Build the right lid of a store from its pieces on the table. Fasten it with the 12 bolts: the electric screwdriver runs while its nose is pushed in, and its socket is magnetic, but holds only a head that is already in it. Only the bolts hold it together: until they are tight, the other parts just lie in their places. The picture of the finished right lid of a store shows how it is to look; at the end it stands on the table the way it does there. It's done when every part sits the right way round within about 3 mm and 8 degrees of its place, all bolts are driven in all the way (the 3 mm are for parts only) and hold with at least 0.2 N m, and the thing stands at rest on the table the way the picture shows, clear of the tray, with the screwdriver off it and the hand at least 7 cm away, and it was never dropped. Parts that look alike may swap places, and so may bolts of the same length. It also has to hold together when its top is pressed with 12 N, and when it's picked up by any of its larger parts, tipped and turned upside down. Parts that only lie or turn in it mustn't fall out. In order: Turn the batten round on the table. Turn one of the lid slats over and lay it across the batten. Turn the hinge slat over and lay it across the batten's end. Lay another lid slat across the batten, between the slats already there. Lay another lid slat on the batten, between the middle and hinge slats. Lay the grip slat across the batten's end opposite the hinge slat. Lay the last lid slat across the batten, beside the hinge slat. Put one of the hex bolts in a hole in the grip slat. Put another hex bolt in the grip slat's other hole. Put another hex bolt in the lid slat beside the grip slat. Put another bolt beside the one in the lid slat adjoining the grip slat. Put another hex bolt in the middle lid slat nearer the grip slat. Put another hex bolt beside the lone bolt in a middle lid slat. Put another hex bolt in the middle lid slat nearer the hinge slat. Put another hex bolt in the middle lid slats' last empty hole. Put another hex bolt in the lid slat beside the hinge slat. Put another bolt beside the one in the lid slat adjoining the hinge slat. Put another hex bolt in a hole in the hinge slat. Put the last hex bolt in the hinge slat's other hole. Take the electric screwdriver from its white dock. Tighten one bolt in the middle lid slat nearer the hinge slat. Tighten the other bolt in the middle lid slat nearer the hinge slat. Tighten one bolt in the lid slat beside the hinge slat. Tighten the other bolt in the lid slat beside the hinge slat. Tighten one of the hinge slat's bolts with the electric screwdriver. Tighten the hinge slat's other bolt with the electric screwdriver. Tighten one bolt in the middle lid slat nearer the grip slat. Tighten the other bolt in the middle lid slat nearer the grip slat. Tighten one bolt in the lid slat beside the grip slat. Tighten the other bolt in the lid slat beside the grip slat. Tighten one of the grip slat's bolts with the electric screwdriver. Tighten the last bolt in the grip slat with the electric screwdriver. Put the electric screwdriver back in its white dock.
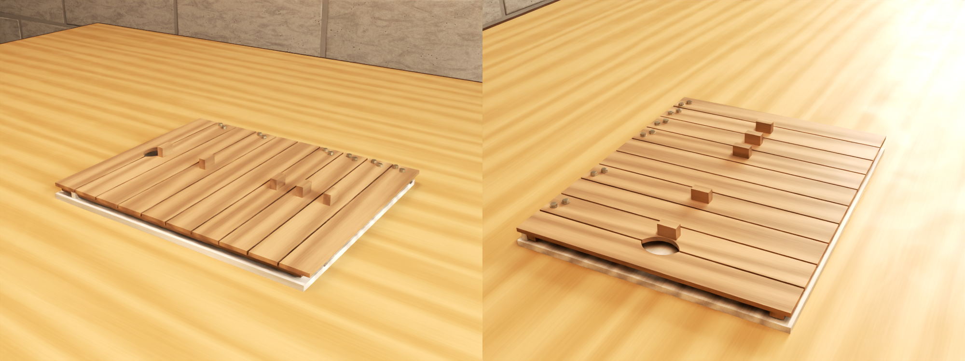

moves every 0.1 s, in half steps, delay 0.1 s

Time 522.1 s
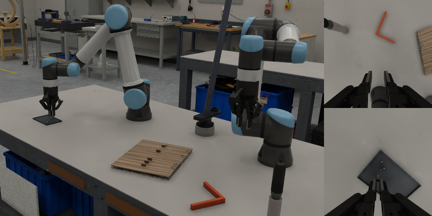C517 R357662746501600495400501505006 L578608569500600498425501566028

R566480438493508486500
R571486434494508484500
R574488430494508482500
R574488430494510482500
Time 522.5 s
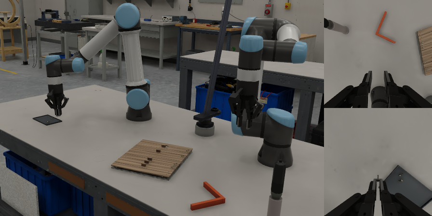C517 R372657731511599490401512511006 L578608569500600498425501566028

R574490430495510480500
R572492430497508481500
R572492430499508481500
R572490430499508479500
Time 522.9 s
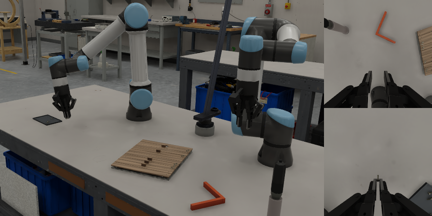C517 R388655716523596487405525517006 L578608569500600498425501566028

R572490430501508480500
R572490430503510480500
R571492432503510480500
R574494430504508478500
